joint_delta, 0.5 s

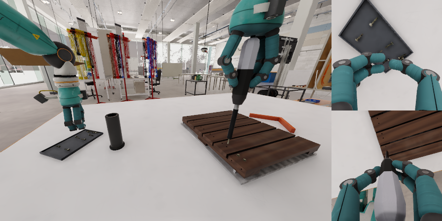R joints 112 75 -76 118 -76 89 -22, 435 -195 220, 1 -1 -100, 0 -100 1, 18, tips 0 -18 145, 12 18 146, -12 17 146. L joints 119 58 -124 80 -62 54 54, 574 274 46, 0 0 -100, 93 37 0, 6, tips 0 12 129, 12 -11 130, -12 -11 131. Torso joints 426. Base. Head -4 20. Camera 195 -7 241, 94 -7 -34, -8 -100 0

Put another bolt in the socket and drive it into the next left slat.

R491496497501489492501485t500527487i500477490m500475488 L500500500501500500500501t500500500i500500500m500500500 E501500
